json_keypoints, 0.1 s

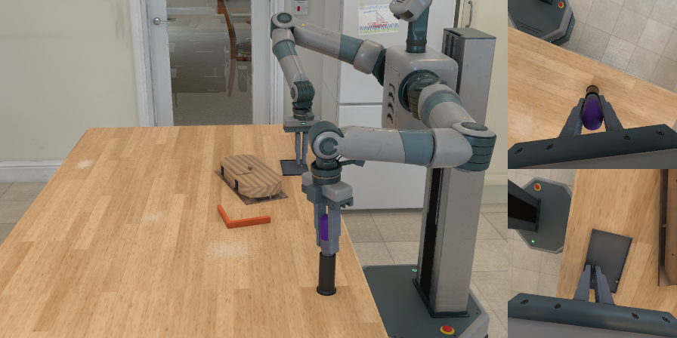R 403 -136 782, 0 -1 -100, 100 7 0, 10. L 435 703 887, -6 -3 -100, -49 87 0, 34. Base. Camera 646 1947 1562, -3 -93 -36, -100 4 -1
{"right": {"points": [402.6, -134.6, 902.1, 387.7, -137.3, 782.1, 417.8, -135.2, 782.1]}, "left": {"points": [441.2, 706.4, 1006.3, 421.2, 726.3, 886.5, 448.1, 679.0, 886.5]}, "base": [0.0, 0.0, 0.000]}

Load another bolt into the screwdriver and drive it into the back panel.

{"right": {"points": [403.5, -133.8, 898.5, 388.6, -136.4, 778.5, 418.6, -134.5, 778.5]}, "left": {"points": [441.3, 706.5, 1005.8, 429.6, 711.8, 886.1, 439.7, 694.1, 886.0]}, "base": [-0.2, -0.1, 0.000]}
